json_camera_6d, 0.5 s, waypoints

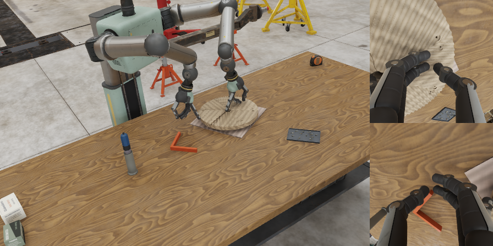R -25 -35 1863, -22 88 42, 92 3 40, 6, tips 0 -13 145, 23 11 147, 0 11 147, -23 97 134. L 303 -125 1955, 38 71 59, 85 -52 8, 5, tips 0 13 145, 23 -11 147, 0 -11 147, -23 -103 129. Base. Camera 1801, -11 -84 -53
{"right": {"position": [-0.025, -0.035, 1.863], "rotation": [-0.341, -0.475, 0.812, 0.915, 0.030, 0.402], "gripper": 0.006, "thumb": [0.000, -0.013, 0.145], "index": [0.023, 0.011, 0.147], "middle": [0.000, 0.011, 0.147], "ring": [-0.023, 0.097, 0.134]}, "left": {"position": [0.303, -0.125, 1.955], "rotation": [-0.359, -0.474, 0.804, 0.853, -0.517, 0.076], "gripper": 0.005, "thumb": [0.000, 0.013, 0.145], "index": [0.023, -0.011, 0.147], "middle": [0.000, -0.011, 0.147], "ring": [-0.023, -0.103, 0.129]}, "base": [0.000, 0.000, 0.000]}

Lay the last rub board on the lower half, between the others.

{"right": {"position": [-0.022, -0.038, 1.862], "rotation": [-0.347, -0.473, 0.810, 0.915, 0.022, 0.404], "gripper": 0.006, "thumb": [0.000, -0.013, 0.145], "index": [0.023, 0.011, 0.147], "middle": [0.000, 0.011, 0.147], "ring": [-0.023, 0.113, 0.115]}, "left": {"position": [0.298, -0.123, 1.952], "rotation": [-0.349, -0.476, 0.807, 0.861, -0.502, 0.076], "gripper": 0.006, "thumb": [0.000, 0.013, 0.145], "index": [0.023, -0.011, 0.146], "middle": [0.000, -0.011, 0.147], "ring": [-0.023, -0.117, 0.112]}, "base": [0.000, 0.000, 0.000]}
